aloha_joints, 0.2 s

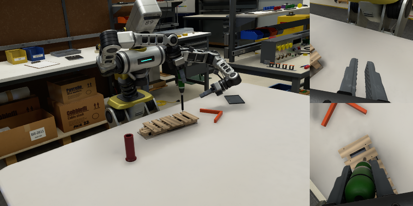R joints 125 22 -103 105 -62 68 13, 388 11 1010, 11 24 -96, 91 -42 0, 31. L joints 63 64 -80 91 137 -99 41, 309 240 848, -63 -63 -45, -47 77 -42, 14. Torso joints 325. Base. Camera 1396 -961 1398, -74 58 -34, 63 77 -7
[1.101, 1.120, -1.392, 1.594, 2.392, -1.722, 0.718, 0.13, 2.178, 0.385, -1.805, 1.839, -1.085, 1.189, 0.225, 0.28, 0.325, 0.000, 0.000, 0.000]

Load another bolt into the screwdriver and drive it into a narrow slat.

[1.099, 1.169, -1.361, 1.630, 2.318, -1.707, 0.575, 0.13, 2.142, 0.432, -1.836, 1.846, -1.124, 1.176, 0.181, 0.19, 0.325, 0.000, 0.000, 0.000]
